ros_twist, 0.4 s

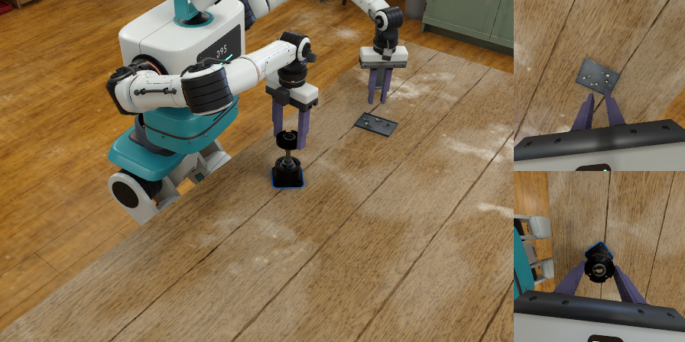R 360 -22 136, 0 0 -100, 97 -24 0, 68. L 466 360 73, 0 1 -100, -86 -50 -1, 26. Base. Camera 850 -1059 982, -38 67 -64, 87 49 0

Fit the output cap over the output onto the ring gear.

right_twist: {linear: {x: 0.000, y: 0.002, z: -0.013}, angular: {x: 0.00, y: -0.01, z: 0.01}}
right_gripper: {position: 0.058}
left_twist: {linear: {x: 0.000, y: 0.000, z: 0.000}, angular: {x: 0.00, y: 0.00, z: 0.00}}
left_gripper: {position: 0.026}
cmd_vel: {linear: {x: 0.000, y: 0.000}, angular: {z: 0.000}}
